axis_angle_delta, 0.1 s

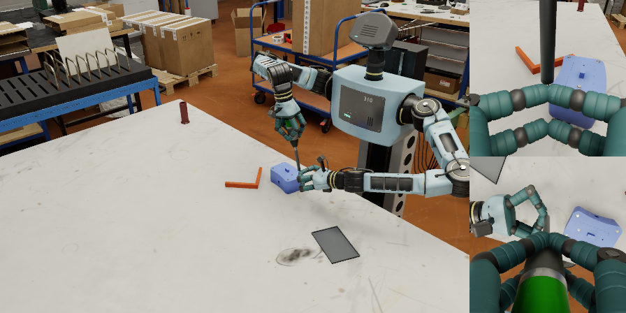R 445 -39 262, -7 22 -97, 17 -96 -23, 0, tips 20 -4 125, 19 6 126, -19 9 128, -19 -15 130. L 437 -9 103, 17 -94 -29, -98 -18 0, 0, tips 19 5 109, 19 -5 110, -19 -6 110, -19 7 110. Base. Camera 1352 833 929, -52 -69 -51, -78 63 -6

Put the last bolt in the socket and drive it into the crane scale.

right position: 0.0 0.0 0.1; rotation: 0.77 -0.61 -0.19 0.3; thumb: -0.2 1.4 -0.9; index: 0.0 -2.8 -2.0; middle: 0.0 -3.1 -2.2; ring: 0.0 3.7 -2.6
left position: 0.0 0.0 0.0; rotation: 0.26 -0.92 0.28 0.1; gripper: 0.5; thumb: 0.0 0.7 0.0; index: 0.0 -0.7 0.0; middle: 0.0 -0.6 -0.1; ring: 0.0 0.5 -0.1
base: 0.0 0.0 0.0
